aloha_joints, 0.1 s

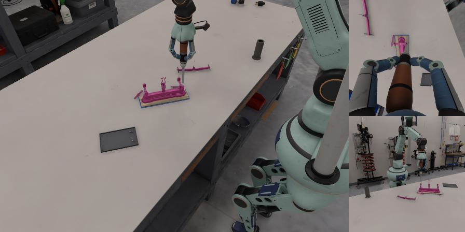R joints -7 21 93 -3 57 -103, 501 52 240, 2 -3 -100, -37 93 -3, 22, tips 0 -25 145, 14 7 144, -14 6 144. Torso joints 253. Base. Camera -13 787 836, 42 -55 -73, -80 -60 -1
[-0.119, 0.360, 1.619, -0.057, 0.990, -1.803, 0.15, 0.000, -0.025, 0.145, 0.014, 0.007, 0.144, -0.014, 0.006, 0.144, 0.253, 0.000, 0.000, 0.000]

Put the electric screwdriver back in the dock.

[-0.120, 0.346, 1.604, -0.057, 1.018, -1.804, 0.05, 0.000, 0.005, 0.127, -0.010, -0.012, 0.125, 0.008, -0.014, 0.125, 0.253, 0.000, 0.000, 0.000]
